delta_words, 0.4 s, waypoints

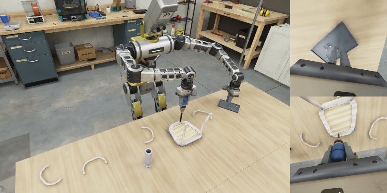R 245 715 888, 0 100 0, -88 0 -47, 35. L 640 868 1114, -3 100 0, -11 0 99, 11. Base. Camera 907, 1 60 80, 100 -2 0

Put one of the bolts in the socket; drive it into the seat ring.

R left 1 down 1 tipaway 0 close 10 L right 0 B500500500
